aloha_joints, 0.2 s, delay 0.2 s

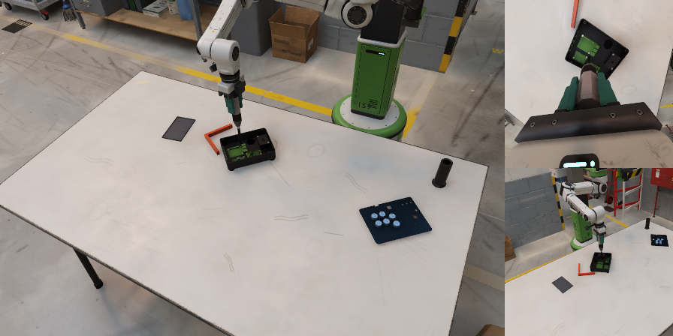R joints 82 104 -109 90 -74 72 99, 731 -305 1016, 1 1 -100, -99 11 0, 33. Torso joints 451. Base. Camera 1657 374 1897, -57 -39 -73, -48 87 -9
[1.432, 1.822, -1.895, 1.576, -1.299, 1.250, 1.735, 0.35, 0.451, 0.000, 0.000, 0.000]

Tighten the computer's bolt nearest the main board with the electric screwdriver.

[1.425, 1.768, -1.907, 1.566, -1.351, 1.237, 1.747, 0.00, 0.456, 0.000, 0.000, 0.000]
